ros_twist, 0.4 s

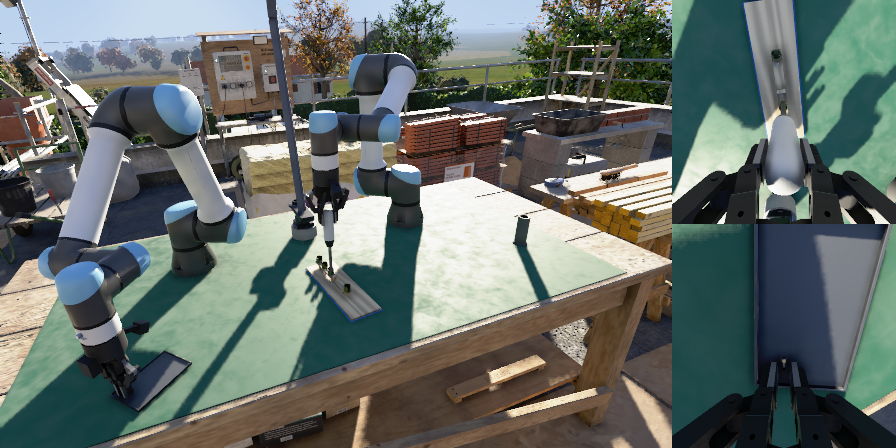R 585 -579 28, -1 0 -100, 69 73 0, 11. L 346 -8 223, 2 -2 -100, 0 -100 2, 32. Camera 1313 -317 676, -85 29 -43, 35 94 -5

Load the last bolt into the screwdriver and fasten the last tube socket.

right_twist: {linear: {x: 0.000, y: 0.000, z: 0.000}, angular: {x: 0.00, y: 0.00, z: 0.00}}
right_gripper: {position: 0.000}
left_twist: {linear: {x: 0.000, y: 0.000, z: 0.000}, angular: {x: 0.00, y: 0.00, z: 0.00}}
left_gripper: {position: 0.022}
